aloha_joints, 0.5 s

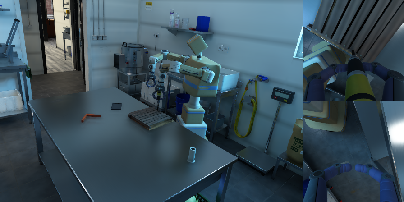R joints 101 45 -106 99 -79 5 138, 400 -333 122, 1 0 -100, 100 9 1, 6, tips 0 -12 130, 0 11 130. L joints 106 6 -108 95 -72 11 -25, 383 95 144, 3 -1 -100, 92 -39 3, 24, tips 0 23 129, 0 -18 127. Torso joints 483. Base. Camera 769 1984 894, -15 -92 -37, -99 14 7
[1.849, 0.112, -1.885, 1.652, -1.253, 0.197, -0.432, 0.19, 0.000, 0.023, 0.129, 0.000, -0.018, 0.127, 1.755, 0.783, -1.857, 1.722, -1.376, 0.079, 2.408, 0.05, 0.000, -0.012, 0.130, 0.000, 0.011, 0.130, 0.483, 0.000, 0.000, 0.000]

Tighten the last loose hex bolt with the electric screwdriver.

[1.728, 0.128, -1.766, 1.611, -1.376, 0.101, -0.487, 0.07, 0.000, 0.002, 0.118, 0.000, 0.009, 0.111, 1.745, 0.781, -1.861, 1.716, -1.367, 0.073, 2.405, 0.05, 0.000, -0.012, 0.130, 0.000, 0.011, 0.130, 0.487, 0.000, 0.000, 0.000]
